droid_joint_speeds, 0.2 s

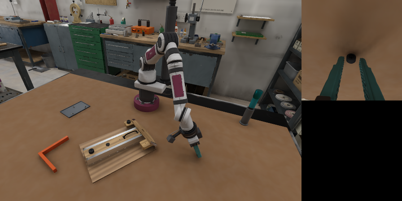R joints -41 50 95 31 44 -125, 276 376 32, -22 37 -90, -87 -50 0, 31. Camera 785 336 599, -78 -30 -55, -39 92 4

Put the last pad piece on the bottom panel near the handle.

[0.05, 0.10, -0.01, 0.20, 0.01, -0.25, 0.61]
